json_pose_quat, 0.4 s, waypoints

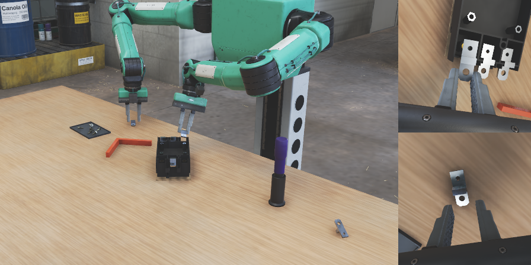R 382 -354 793, 0 0 -100, -78 63 -1, 30. L 432 -26 847, 37 7 -93, 70 -68 22, 17. Camera 1588 1117 1479, -68 -63 -37, -68 73 1
{"right": {"position": [0.382, -0.354, 0.793], "rotation": [0.001, -0.431, 0.902, -0.002], "gripper": 0.030}, "left": {"position": [0.432, -0.026, 0.847], "rotation": [0.042, 0.898, 0.396, 0.186], "gripper": 0.017}}

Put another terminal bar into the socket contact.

{"left": {"position": [0.433, -0.026, 0.842], "gripper": 0.000}}
